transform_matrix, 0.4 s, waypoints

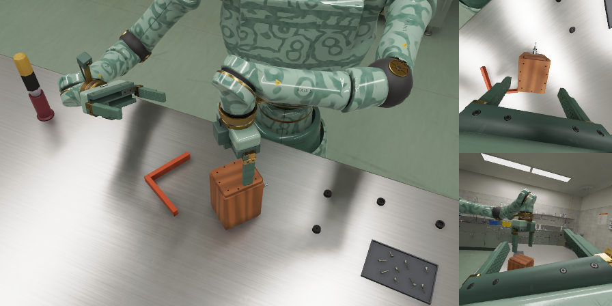R 440 -306 276, 41 86 30, 81 -50 33, 110. L 496 -95 201, 4 2 -100, 87 49 5, 95. Base. Camera 1066 -32 933, -62 -9 -78, -14 99 0
right matrix: -0.430 0.805 0.409 0.440 -0.109 -0.496 0.862 -0.306 0.896 0.326 0.301 0.276; gripper: 0.110
left matrix: -0.490 0.871 0.041 0.496 0.872 0.490 0.019 -0.095 -0.004 0.045 -0.999 0.201; gripper: 0.095
base: 0.000 0.000 0.000

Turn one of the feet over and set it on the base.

right matrix: -0.436 0.803 0.407 0.440 -0.109 -0.496 0.861 -0.306 0.893 0.331 0.304 0.276
left matrix: -0.242 0.957 0.157 0.500 0.970 0.233 0.075 -0.063 0.035 0.171 -0.985 0.239
